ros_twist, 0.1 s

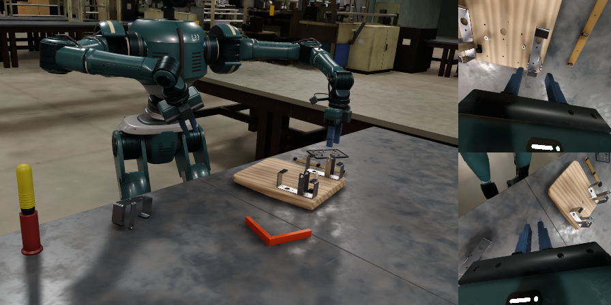R 436 -84 1001, -30 45 -84, 13 89 43, 15. L 450 438 918, 0 0 -100, -44 90 0, 45. Base. Camera 1533 -563 1353, -83 46 -33, 47 88 5

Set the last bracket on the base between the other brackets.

right_twist: {linear: {x: 0.000, y: 0.000, z: 0.000}, angular: {x: 0.00, y: 0.00, z: 0.00}}
right_gripper: {position: 0.015}
left_twist: {linear: {x: 0.001, y: 0.000, z: 0.005}, angular: {x: 0.00, y: 0.00, z: 0.00}}
left_gripper: {position: 0.045}
cmd_vel: {linear: {x: 0.000, y: 0.000}, angular: {z: 0.00}}
